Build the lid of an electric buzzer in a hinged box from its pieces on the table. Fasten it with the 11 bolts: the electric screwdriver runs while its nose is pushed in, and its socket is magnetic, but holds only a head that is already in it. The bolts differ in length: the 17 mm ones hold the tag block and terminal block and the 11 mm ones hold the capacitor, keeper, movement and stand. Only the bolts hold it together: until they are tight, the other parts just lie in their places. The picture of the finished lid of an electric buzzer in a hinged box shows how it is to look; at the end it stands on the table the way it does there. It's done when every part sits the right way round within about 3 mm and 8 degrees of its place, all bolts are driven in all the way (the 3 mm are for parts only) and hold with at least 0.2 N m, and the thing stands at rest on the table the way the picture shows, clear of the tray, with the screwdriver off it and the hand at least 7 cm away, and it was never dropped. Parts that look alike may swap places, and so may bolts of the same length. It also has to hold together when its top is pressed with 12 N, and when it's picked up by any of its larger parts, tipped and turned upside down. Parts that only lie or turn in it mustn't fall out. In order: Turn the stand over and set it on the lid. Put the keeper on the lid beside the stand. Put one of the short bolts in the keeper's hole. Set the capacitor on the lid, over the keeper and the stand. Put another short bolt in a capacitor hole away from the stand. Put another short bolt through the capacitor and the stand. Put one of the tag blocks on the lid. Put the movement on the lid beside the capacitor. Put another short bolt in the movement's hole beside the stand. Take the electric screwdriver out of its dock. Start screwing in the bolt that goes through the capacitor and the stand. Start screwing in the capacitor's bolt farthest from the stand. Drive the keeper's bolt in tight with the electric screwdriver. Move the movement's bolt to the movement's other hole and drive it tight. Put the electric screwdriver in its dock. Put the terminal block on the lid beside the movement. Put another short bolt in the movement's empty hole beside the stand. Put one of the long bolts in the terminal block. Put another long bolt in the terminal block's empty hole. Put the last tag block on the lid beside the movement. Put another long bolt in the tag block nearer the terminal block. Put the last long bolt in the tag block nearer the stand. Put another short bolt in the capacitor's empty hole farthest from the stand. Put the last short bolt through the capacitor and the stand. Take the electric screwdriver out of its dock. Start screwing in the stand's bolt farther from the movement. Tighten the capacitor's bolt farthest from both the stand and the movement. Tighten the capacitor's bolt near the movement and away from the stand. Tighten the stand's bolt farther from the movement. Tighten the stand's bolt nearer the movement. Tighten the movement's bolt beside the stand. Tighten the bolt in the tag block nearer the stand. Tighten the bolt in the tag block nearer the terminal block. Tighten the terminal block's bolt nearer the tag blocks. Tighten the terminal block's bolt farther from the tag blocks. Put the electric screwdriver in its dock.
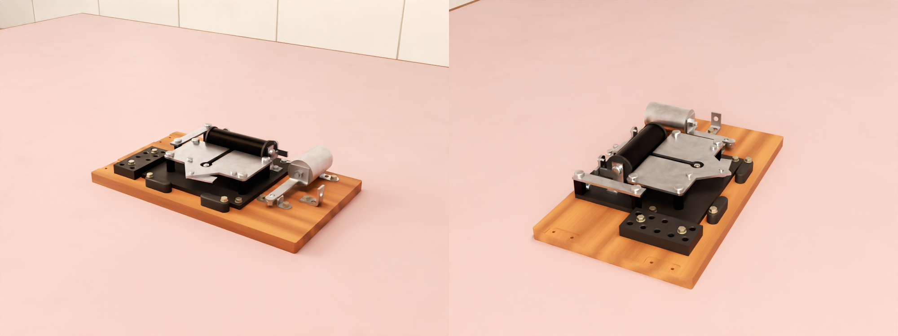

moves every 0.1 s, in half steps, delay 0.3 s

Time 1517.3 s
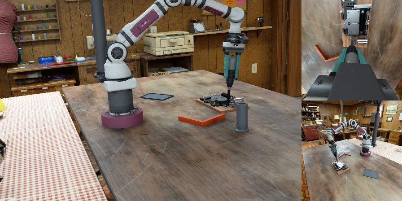C515 R580579626489599496597511521032

hold
hold
hold
hold
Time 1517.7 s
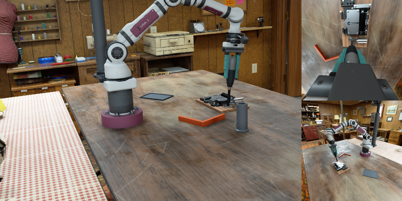C515 R580579626490599495597511521032

hold
hold
hold
hold
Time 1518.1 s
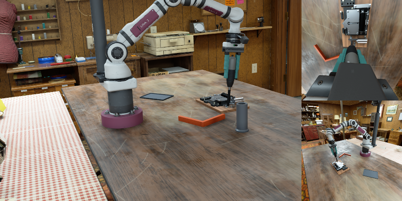C515 R580579626490599495597511521032

hold
hold
hold
hold
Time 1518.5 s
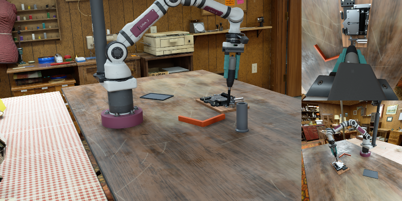C515 R580579626490599495597511521032

hold
hold
hold
hold
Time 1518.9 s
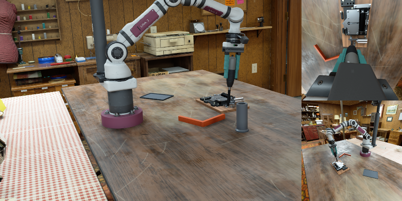C515 R580579626490599495597511521032

hold
hold
hold
hold
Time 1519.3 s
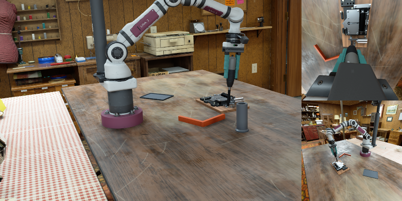C515 R580579626490599495597511521032

hold
hold
hold
hold
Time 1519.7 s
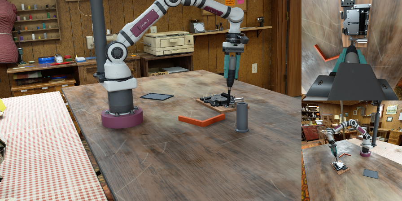C515 R580579626490599495597511521032

hold
hold
hold
hold
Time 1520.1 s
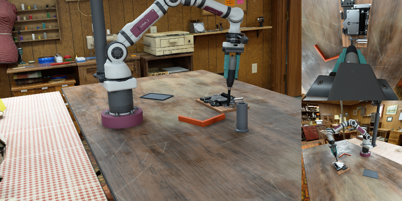C515 R580579626490599495597511521032

hold
hold
hold
hold
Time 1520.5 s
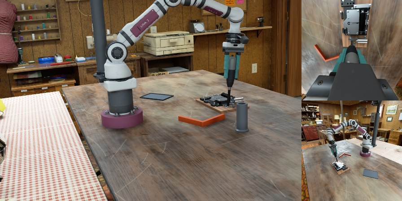C515 R580579626490599495597511521032

hold
hold
hold
hold
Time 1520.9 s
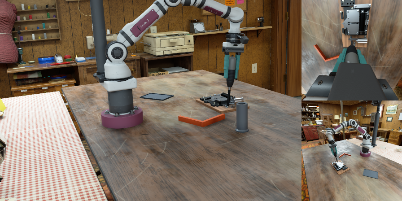C515 R580579626490599495597511521032

hold
hold
hold
hold
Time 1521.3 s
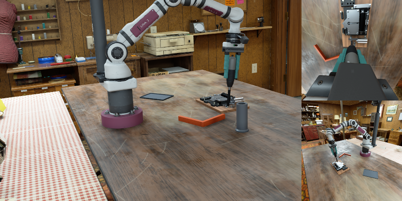C515 R580579626490599495597511521032

hold
hold
hold
hold
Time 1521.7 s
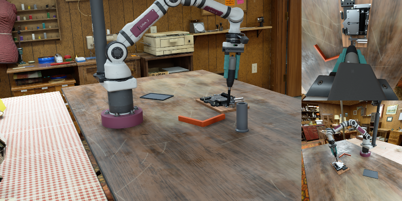C515 R580579626490599495597511521032

hold
hold
hold
hold
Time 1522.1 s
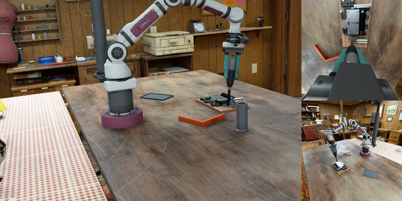C515 R580579626490599495597511521032

R497502500
R499500498
R499500498
R500498500
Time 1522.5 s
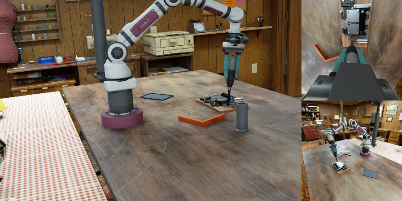C515 R580579626490599495597511521032

R501496502
hold
R503494500
R503492500
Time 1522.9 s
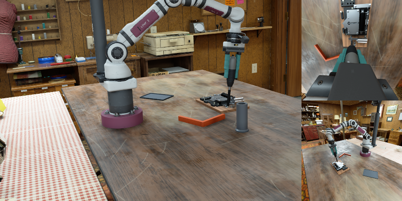C515 R580579626489599495597512521032

R503492500
R500492500
hold
R500496500
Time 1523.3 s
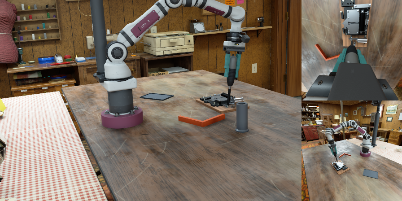C515 R580578627488599494597513521032

hold
hold
hold
hold
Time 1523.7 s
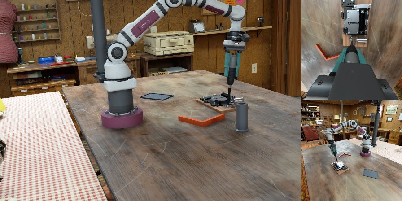C515 R580577627488599494597513521032

hold
hold
hold
hold
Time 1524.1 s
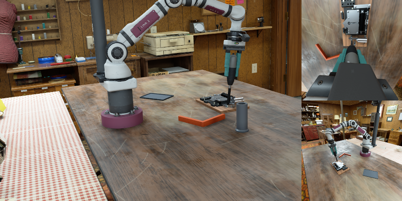C515 R580577627488599494597513521032

hold
hold
hold
hold
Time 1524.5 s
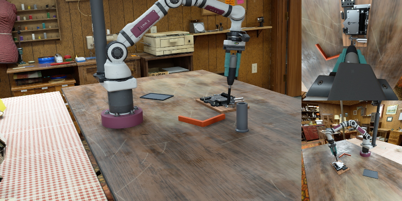C515 R580577627488599494597513521032

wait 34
R496496498502498499500
R494492495502494496500
R485492489502488493500
R474492482504482492500
R470494480507480490500
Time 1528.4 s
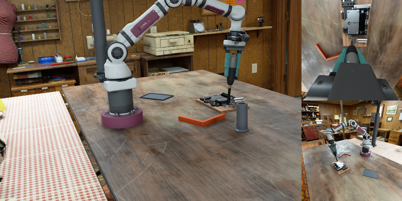C515 R580577627488599494597513521032

R470498480506480488500
R475500483503484490500
R485500489501490494500
R492500493502496499500
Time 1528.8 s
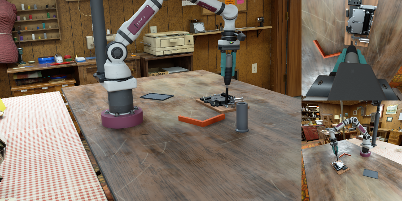C515 R576576623496600497594505534032

hold
hold
hold
hold
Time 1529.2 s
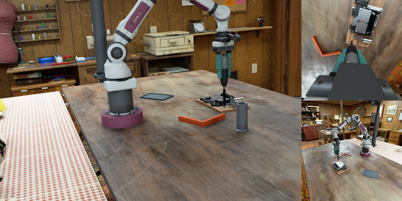C515 R572577620501600499591499541032

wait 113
R501496502
R504496502500500503500
R510496503499500506500
R518494507500500510500
R525496511499500516500
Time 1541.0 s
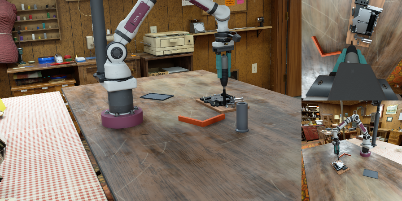C515 R572577620501600500591499541032

R533500511499500518500
R533502511499500518500
R530504510500500517500
R527506510499498516500
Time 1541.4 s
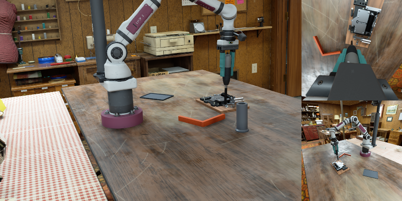C515 R576576622493600499591507541032

R523506508499500513500
R519506506498500511500
R516506505500500510500
R512506506500500507500
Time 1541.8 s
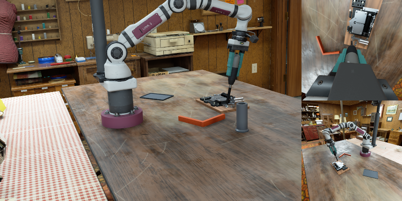C515 R582577624479598498589520542032

R509506506501500504500
R505504504500500503500
R502504503
hold
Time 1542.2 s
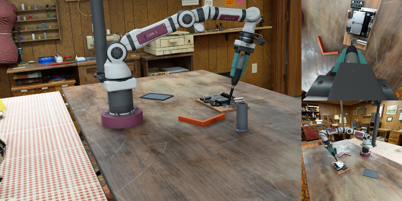C515 R586578625472596498587527541032

R500500500
hold
hold
hold
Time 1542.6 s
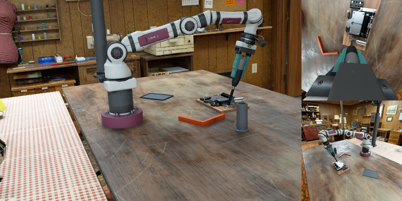C515 R586579626471596497587528541032

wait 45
R499502498
hold
R498502501
R498502501
R498502501
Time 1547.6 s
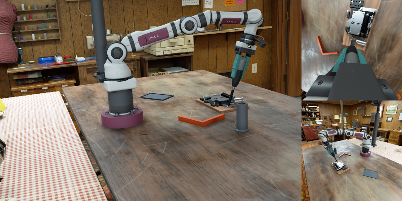C515 R586580626471596497587528541032

R497502500
R497502500
R499504498
R499504498
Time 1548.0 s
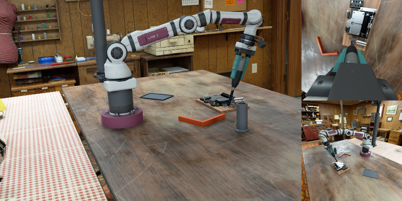C515 R586580626471596498587528541032

hold
hold
hold
hold
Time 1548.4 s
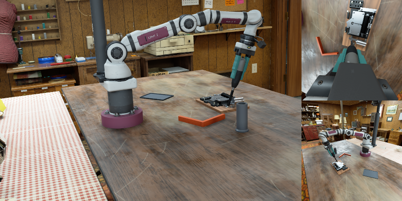C515 R586581626471596499587527541032

hold
hold
hold
hold
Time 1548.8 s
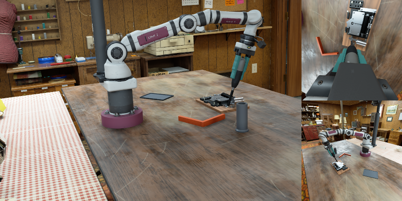C515 R586581626471596499587527541032

hold
hold
hold
hold
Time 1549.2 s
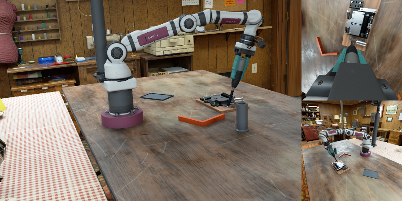C515 R586581626471596499587527542032

hold
hold
hold
hold
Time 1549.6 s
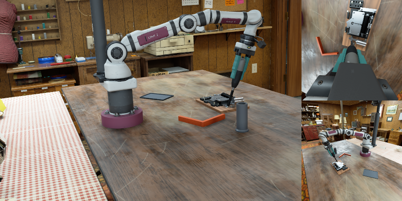C515 R586581626471596498587527541032

hold
hold
hold
hold
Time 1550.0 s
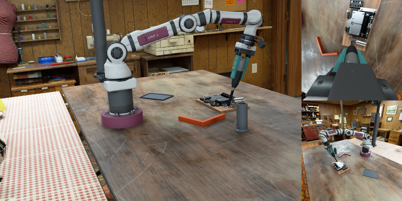C515 R586581626471596498587527541032

hold
hold
hold
hold
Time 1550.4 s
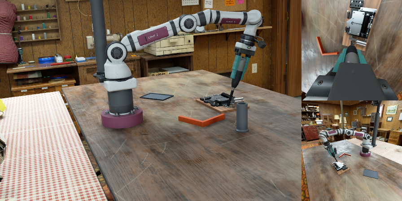C515 R586581626471596498587527541032

hold
hold
hold
hold
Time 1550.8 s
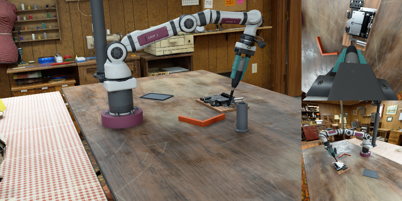C515 R586581626471596498587527541032

hold
hold
hold
hold
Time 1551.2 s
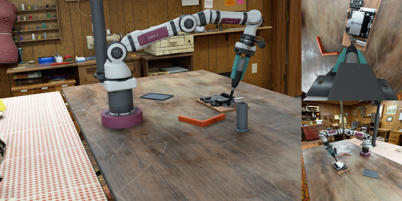C515 R586581626471596498587527541032

hold
hold
hold
hold
